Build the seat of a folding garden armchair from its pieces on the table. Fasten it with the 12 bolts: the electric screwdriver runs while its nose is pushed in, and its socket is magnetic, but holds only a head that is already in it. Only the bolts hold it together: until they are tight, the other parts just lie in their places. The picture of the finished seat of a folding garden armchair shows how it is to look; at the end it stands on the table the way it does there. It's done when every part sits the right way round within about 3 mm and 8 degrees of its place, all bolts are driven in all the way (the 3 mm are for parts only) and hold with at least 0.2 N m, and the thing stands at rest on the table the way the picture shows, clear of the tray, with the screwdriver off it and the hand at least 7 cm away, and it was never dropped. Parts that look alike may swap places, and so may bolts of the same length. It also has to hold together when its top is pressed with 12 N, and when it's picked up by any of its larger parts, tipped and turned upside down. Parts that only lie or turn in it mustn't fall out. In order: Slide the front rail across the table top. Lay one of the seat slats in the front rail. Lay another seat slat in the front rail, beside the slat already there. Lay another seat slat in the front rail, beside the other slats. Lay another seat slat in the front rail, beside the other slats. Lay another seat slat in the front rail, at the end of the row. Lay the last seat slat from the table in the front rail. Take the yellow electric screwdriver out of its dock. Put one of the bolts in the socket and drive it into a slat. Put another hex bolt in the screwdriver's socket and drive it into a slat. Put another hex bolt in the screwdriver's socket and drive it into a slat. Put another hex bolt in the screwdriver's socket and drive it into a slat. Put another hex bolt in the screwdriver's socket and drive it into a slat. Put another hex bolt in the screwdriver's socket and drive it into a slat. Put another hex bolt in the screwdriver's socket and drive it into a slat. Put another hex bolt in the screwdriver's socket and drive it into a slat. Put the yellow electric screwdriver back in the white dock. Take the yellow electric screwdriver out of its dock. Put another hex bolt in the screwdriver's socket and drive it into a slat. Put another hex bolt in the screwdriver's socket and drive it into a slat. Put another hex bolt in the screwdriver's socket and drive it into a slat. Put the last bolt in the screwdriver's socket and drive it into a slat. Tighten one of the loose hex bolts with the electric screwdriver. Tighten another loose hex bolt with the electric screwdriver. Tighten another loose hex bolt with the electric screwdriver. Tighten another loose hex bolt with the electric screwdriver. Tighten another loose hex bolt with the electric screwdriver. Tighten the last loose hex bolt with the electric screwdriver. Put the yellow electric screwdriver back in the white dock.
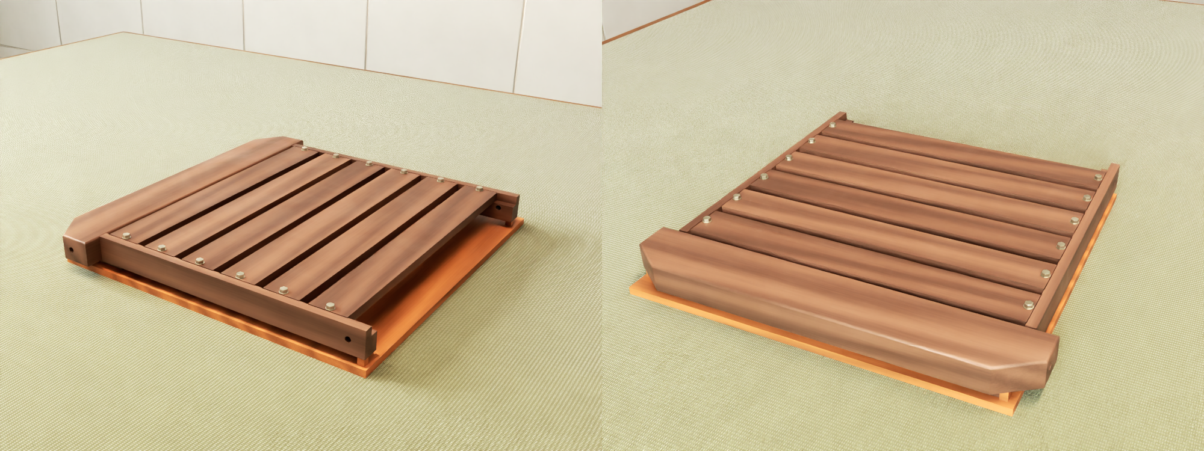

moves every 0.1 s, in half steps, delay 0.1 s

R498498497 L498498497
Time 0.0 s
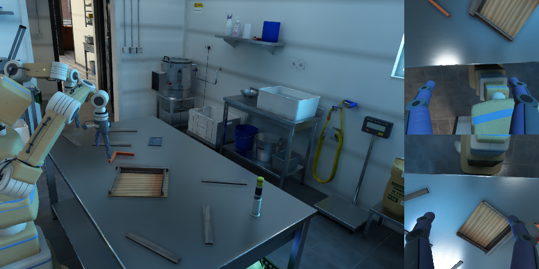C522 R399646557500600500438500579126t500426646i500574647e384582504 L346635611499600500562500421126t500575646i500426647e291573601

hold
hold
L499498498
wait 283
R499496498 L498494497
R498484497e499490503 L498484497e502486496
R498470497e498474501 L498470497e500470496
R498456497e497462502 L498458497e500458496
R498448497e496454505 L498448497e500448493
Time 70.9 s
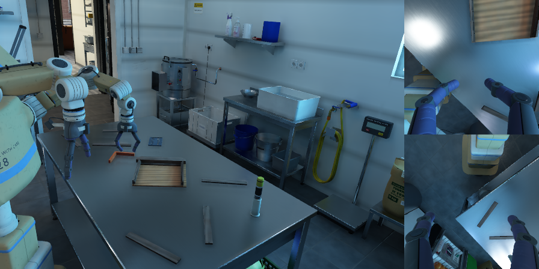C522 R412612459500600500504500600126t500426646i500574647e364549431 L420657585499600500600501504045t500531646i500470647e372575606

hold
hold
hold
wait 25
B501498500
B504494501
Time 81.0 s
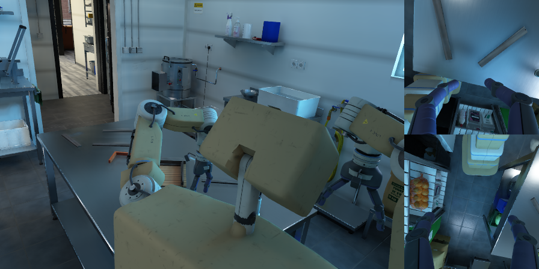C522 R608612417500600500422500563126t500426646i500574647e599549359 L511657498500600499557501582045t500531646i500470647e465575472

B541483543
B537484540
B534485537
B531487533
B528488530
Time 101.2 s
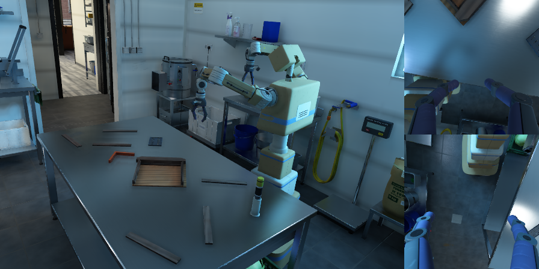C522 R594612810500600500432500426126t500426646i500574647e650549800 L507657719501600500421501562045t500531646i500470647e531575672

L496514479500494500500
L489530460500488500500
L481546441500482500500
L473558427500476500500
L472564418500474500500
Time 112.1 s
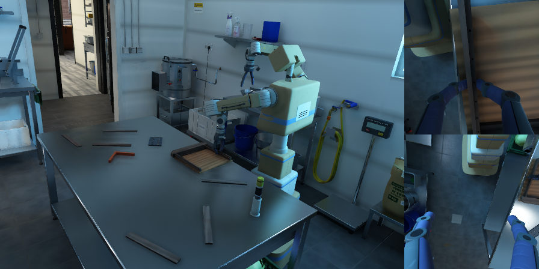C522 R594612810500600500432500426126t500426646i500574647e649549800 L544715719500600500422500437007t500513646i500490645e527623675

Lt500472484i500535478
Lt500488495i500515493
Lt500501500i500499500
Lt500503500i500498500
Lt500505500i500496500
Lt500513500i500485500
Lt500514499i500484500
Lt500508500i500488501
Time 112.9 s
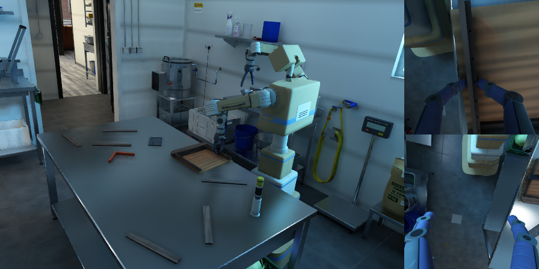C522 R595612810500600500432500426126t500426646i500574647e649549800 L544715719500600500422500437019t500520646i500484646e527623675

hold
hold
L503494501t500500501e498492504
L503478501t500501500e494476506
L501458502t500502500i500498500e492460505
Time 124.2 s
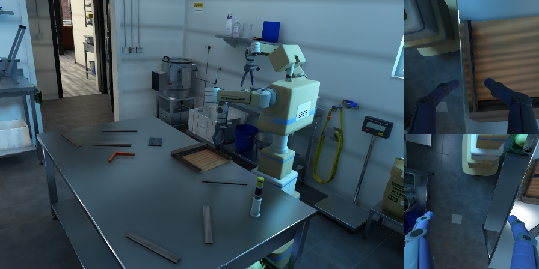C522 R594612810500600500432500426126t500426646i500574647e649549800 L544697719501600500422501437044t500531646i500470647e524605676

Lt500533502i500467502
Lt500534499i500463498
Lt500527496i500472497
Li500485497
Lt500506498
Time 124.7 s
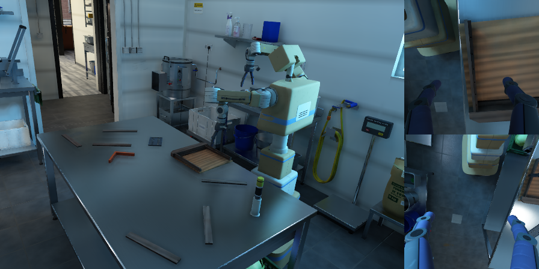C522 R594612810500600500432500426126t500426646i500574647e649549800 L544697719501600500422501437120t500569648i500432648e524605676

hold
hold
Lt500489500i500510499
Lt500487500i500511499
Lt500488500i500510499
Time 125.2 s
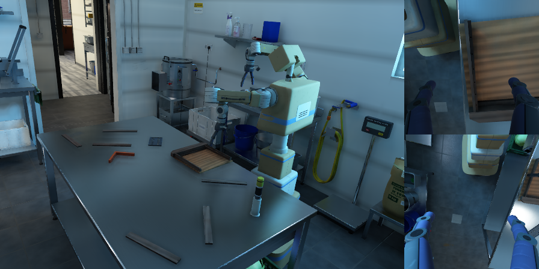C522 R594612810500600500432500426126t500426646i500574647e649549800 L544697719501600500422501437126t500575646i500427647e524605676

Lt500492499i500510499
Lt500494500i500512500
Lt500495500i500512500
Lt500494500i500513500
Lt500493500i500513495
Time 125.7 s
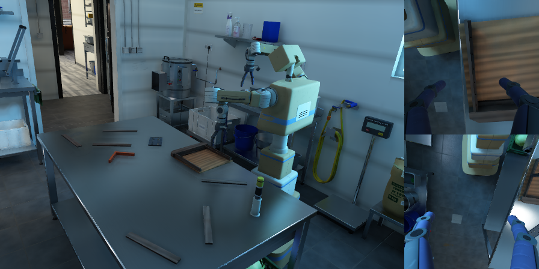C522 R594612810500600500432500426126t500426646i500574647e649549800 L544697719501600500422501437093t500557646i500447646e524605676

Lt500493500i500512491
Lt500492500i500514485
Lt500492498i500510488
Lt500492494i500504493
Lt500492491i500502497
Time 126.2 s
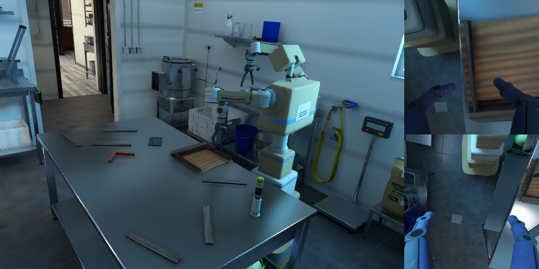C522 R594612810500600500432500426126t500426646i500574647e649549800 L544697719501600500422501437064t500547646i500466635e524605676

Lt500490488
Lt500489493i500503499
Lt500488499i500514495
Lt500484498i500525489
Lt500481492i500528484
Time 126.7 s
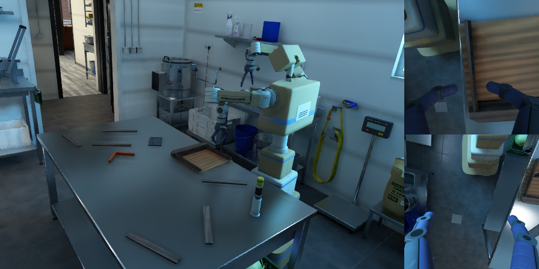C522 R594612810500600500432500426126t500426646i500574647e649549800 L544697719501600500422501437045t500532634i500470630e524605676

Lt500507497i500490504
Lt500511498i500480509
hold
hold
Lt500502500
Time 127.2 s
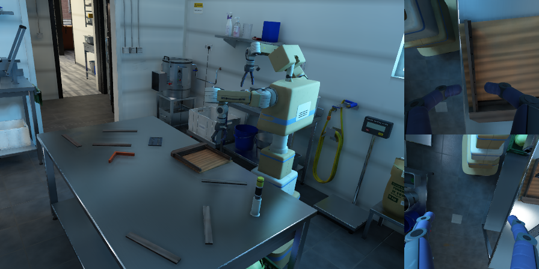C522 R594612810500600500432500426126t500426646i500574647e649549800 L544697719501600500422501437038t500529631i500474630e524605676

hold
hold
Lt500499499
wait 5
B500499503
B501498512
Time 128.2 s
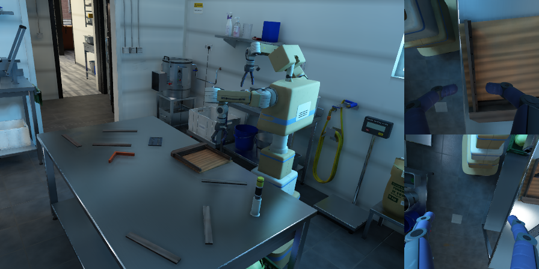C522 R594612810500600500432500426126t500426646i500574647e649549800 L544697719501600500422501437043t500530630i500470631e524605676

B501496523
B501495533
B502493544
B503491553
B503490562
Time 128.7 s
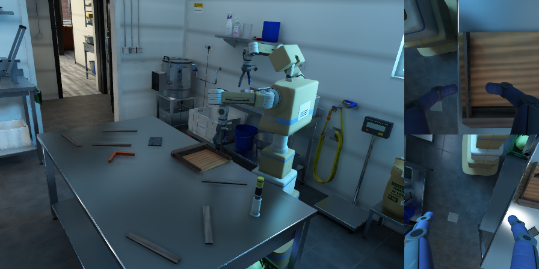C522 R589612807500600500438500421126t500426646i500574647e643549801 L545697713501600500427501431043t500530630i500470631e530605667

L503496501 B503489567
B504488574
B504487579
B504487581
B504486583
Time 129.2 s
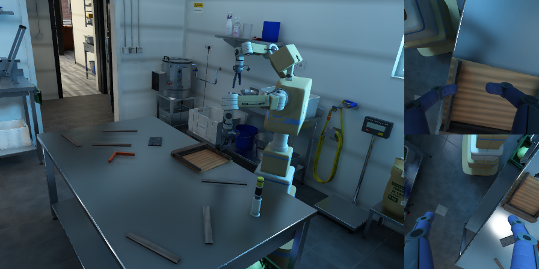C522 R571612794500600500462500408126t500426646i500574647e626549803 L554697691501600500448501414043t500530630i500470631e551605644

B505486583
B505487582
B504488578
B503488572
B503489564
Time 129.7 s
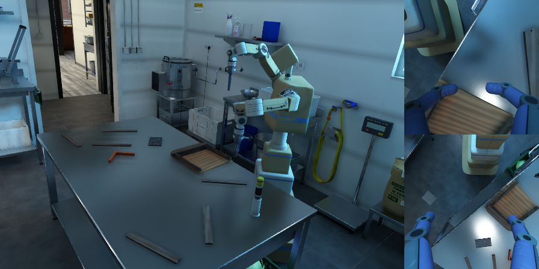C522 R557612777500600500488500401126t500426646i500574647e606549800 L569697674500600501473501404043t500530630i500470631e581605626

B503490558
B503492548
B502494538
B501496528
B501497516
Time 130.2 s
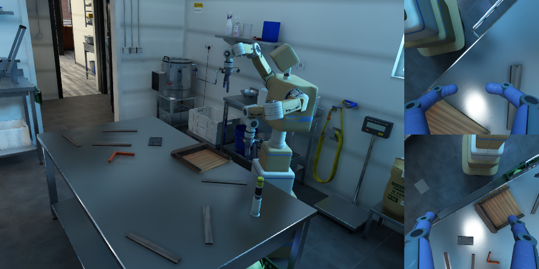C522 R550612761500600500510500400126t500426646i500574647e594549794 L584697662500600501495501400043t500530630i500470631e603605619

hold
hold
hold
hold
hold
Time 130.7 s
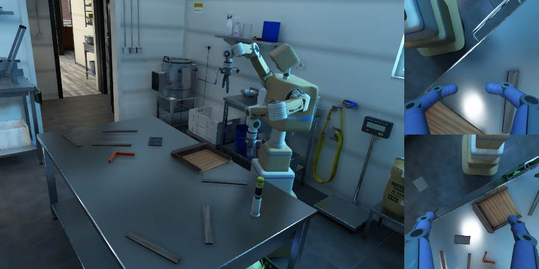C522 R549612758500600500513500401126t500426646i500574647e592549794 L586697661500600501498501400043t500530630i500470631e606605618

hold
hold
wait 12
L494500494
L481504481
L465508463
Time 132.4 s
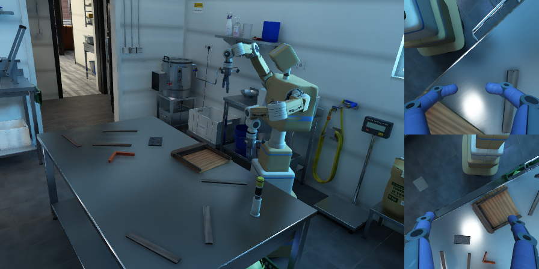C522 R549612758500600500513500401126t500426646i500574647e592549794 L585697660500600501498501400043t500530630i500470631e606605618

L449510450
L438514440
L431518433
L432518430498498501500
L436516434
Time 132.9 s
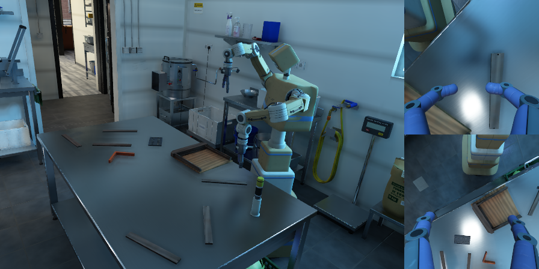C522 R549612758500600500513500401126t500426646i500574647e592549794 L569702645501600501498501400043t500530630i500470631e607606617

L442520439
L448528445499500503500
L459540455
L472550471
L486550485
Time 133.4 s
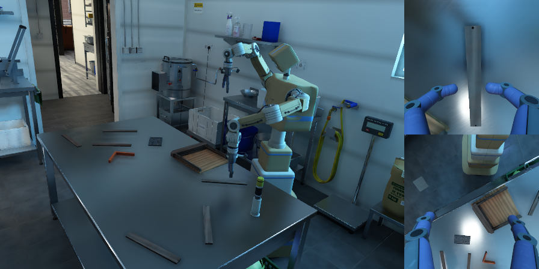C522 R549612758500600500513500401126t500426646i500574647e592549794 L556710630501600502499502400043t500530630i500470631e602611623

L496542498
L502526503
L502510503
hold
hold
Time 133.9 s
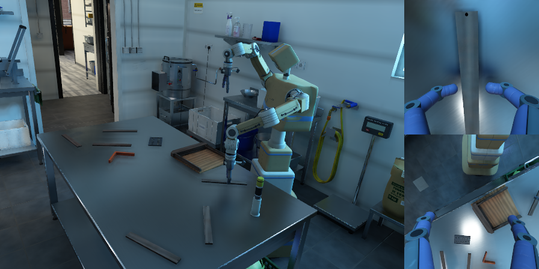C522 R549612758500600500513500401126t500426646i500574647e592549794 L554718629501600501499501400043t500530630i500470631e599617627

hold
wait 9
L502500503
L503506505t500498500i500501500
L504512507t500497500i500503499
L503516505t500495499i500506498
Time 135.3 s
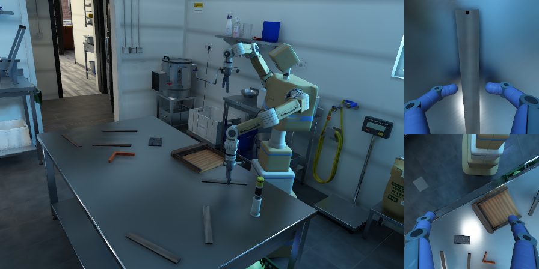C522 R549612758500600500513500401126t500426646i500574647e592549794 L554720629500600501499501400042t500529630i500470631e599618627

L501516502498500501500t500493498i500510496
L501512502t500490496i500515494
L503508501t500491497i500514495
L504506502t500503502i500496504
Lt500505503i500495505
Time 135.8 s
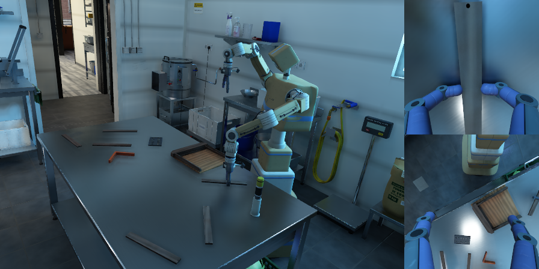C522 R549612758500600500513500401126t500426646i500574647e592549794 L554723630500600501499501400027t500522627i500479627e598621629

Lt500503503i500500503
L504506502t500498500i500506499
Lt500493499i500512496
Lt500492498i500513495
Lt500491498i500514495
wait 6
Li500515495
hold
L504500502
L504494502
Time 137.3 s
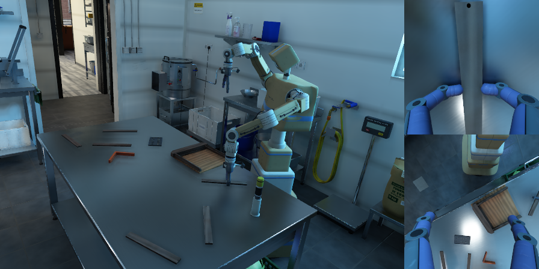C522 R549612758500600500513500401126t500426646i500574647e592549793 L554723630500600500499500400026t500523628i500480628e598621629

L504490502t500491498
L504484502t500491497e496486500
L504474502i500514493
L502464503
L502454503
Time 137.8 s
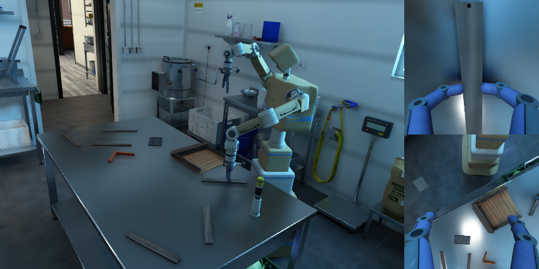C522 R549612758500600500513500401126t500426646i500574647e592549794 L554720630500600500499500400026t500523629i500480629e598618628

L499446503
L501438502
L504436502
L504440502
L502448503
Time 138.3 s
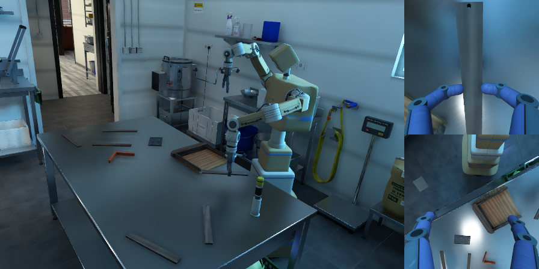C522 R549612758500600500513500401126t500426646i500574647e592549794 L554707630500600500499500400025t500523629i500480629e601609624

L502460503
L502472503
L504484502
hold
hold
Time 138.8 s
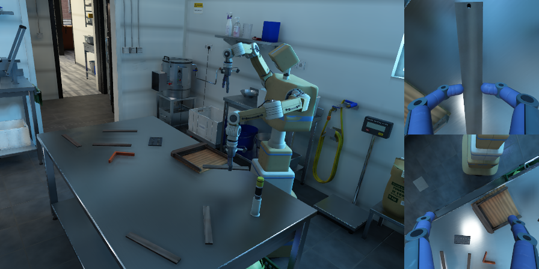C522 R549612758500600500513500401126t500426646i500574647e592549794 L554699630500600501499501400025t500523629i500480629e602605622

L501496502
hold
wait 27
L502486503
L503466505
L503446505
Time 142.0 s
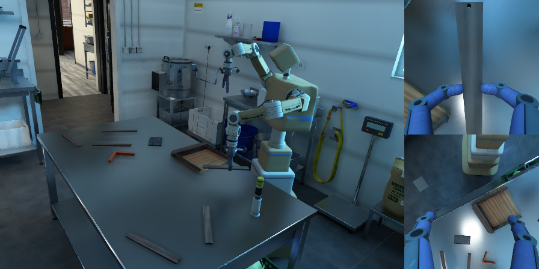C522 R549612758500600500513500401126t500426646i500574647e592549794 L554699630500600501499501400025t500523629i500480629e602604622

L502432503
L501426502e499452506
Re498504494 L501424502t500489496i500516492
L501424502t500489495e500442512
L504426502
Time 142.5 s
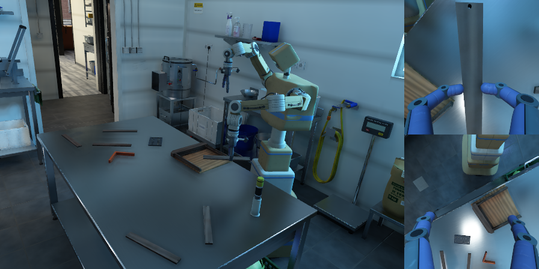C522 R549612758500600500513500401126t500426646i500574647e592548795 L554683630500600501499501400025t500523630i500480629e604594621

L502420503e502440518
L505426504
L503432501e501452521
L502444499
L501464502t500488494
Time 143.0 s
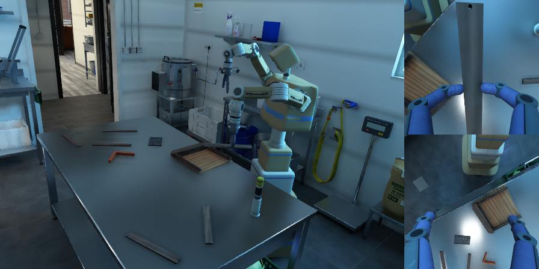C522 R549612758500600500513500401126t500426646i500574647e592549794 L554663630500600501499501400025t500523630i500480629e606580624

L502482503
hold
L504496502
hold
hold
hold
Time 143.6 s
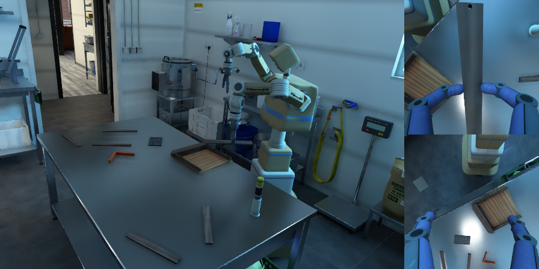C522 R549612758500600500513500401126t500426646i500574647e592549794 L554659630500600501499501400025t500522631i500480629e606577625

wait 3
B500501504
B500504517
B501508535
B501512550
B500514558
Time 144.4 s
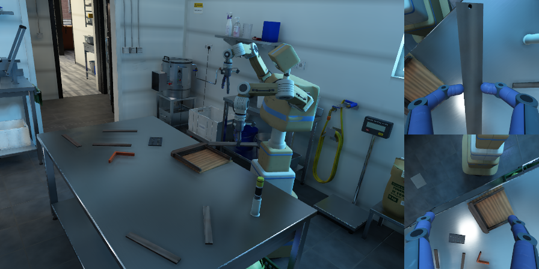C522 R549612752500600500518500402126t500426646i500574647e590549789 L560658624500600500504500400025t500522631i500480629e612577621

B500514558
Li500516493 B501512549
B501508534
B501505516
Li500516492 B503510515
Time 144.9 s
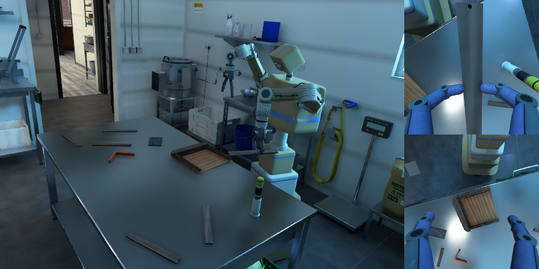C522 R550612726500600500535500406126t500426646i500574647e584549772 L584659602500600501522501402025t500522631i500480630e636577610

B507523529
B511536545
B513545557
B514549563
B514548562
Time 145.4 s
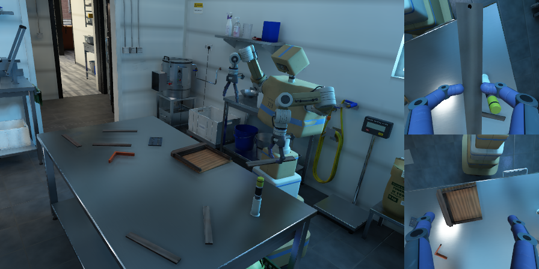C522 R554612694500600500549500413126t500426646i500574647e582549747 L606659576500600501536501407025t500522631i500480630e653578595

B513542554
B510533542
B506519524
hold
hold
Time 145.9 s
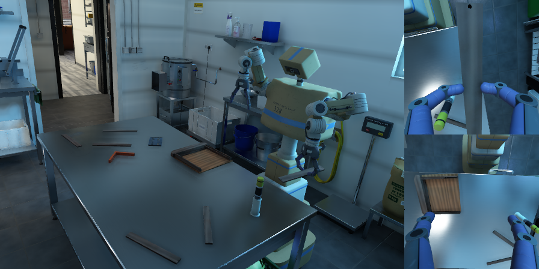C522 R563612663500600500561501421126t500426646i500574647e582549718 L632659554499600501549501413025t500522631i500480630e679577578

hold
hold
hold
hold
L500496504
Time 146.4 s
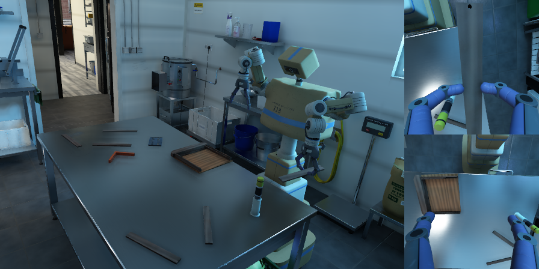C522 R563612663500600500561500421126t500426646i500574647e582549716 L632659555500600501549501413025t500522631i500480630e679577577

hold
hold
hold
hold
Lt500488493
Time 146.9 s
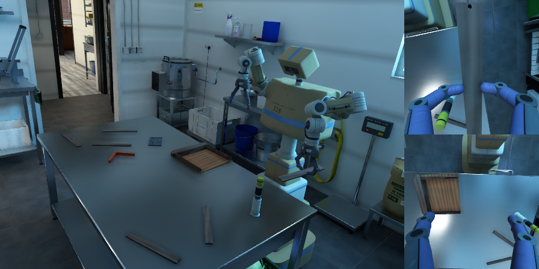C522 R563612664500600500561500421126t500426646i500574647e582549716 L631659555500600501549501413025t500522631i500480630e679577578

hold
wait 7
Rt500510500i500490500
Rt500512500i500488500
Rt500511500i500489500
Rt500508499i500490499
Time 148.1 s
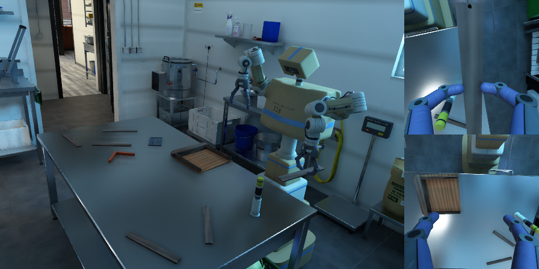C522 R563612664500600500561500421112t500436646i500564647e582549716 L631659555500600501549501413025t500522631i500480630e679577578

Rt500506500i500489500
Rt500506500i500489500
Rt500506500i500488500
Rt500507500i500489497
Rt500507500i500489493
